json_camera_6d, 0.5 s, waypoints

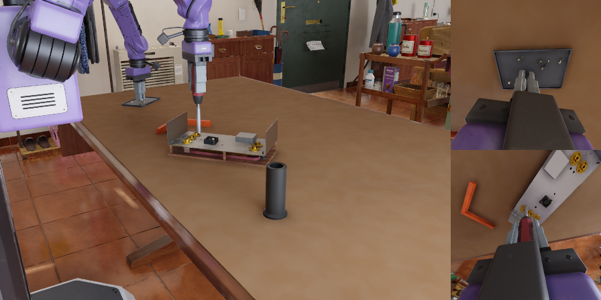R -76 -173 1104, 1 94 35, 44 31 -84, 28. L -349 -219 1653, 0 93 36, 55 -30 78, 7. Base. Camera 1155, -2 -94 -35
{"right": {"position": [-0.076, -0.173, 1.104], "rotation": [0.897, -0.162, 0.412, 0.443, 0.308, -0.842], "gripper": 0.028}, "left": {"position": [-0.349, -0.219, 1.653], "rotation": [-0.834, -0.205, 0.513, 0.552, -0.301, 0.777], "gripper": 0.007}, "base": [0.000, 0.000, 0.000]}

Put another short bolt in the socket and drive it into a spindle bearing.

{"right": {"position": [-0.078, -0.171, 1.102], "rotation": [0.896, -0.165, 0.411, 0.443, 0.307, -0.842], "gripper": 0.000}, "left": {"position": [-0.350, -0.219, 1.653], "rotation": [-0.834, -0.204, 0.513, 0.552, -0.301, 0.777], "gripper": 0.008}, "base": [0.000, 0.000, 0.000]}
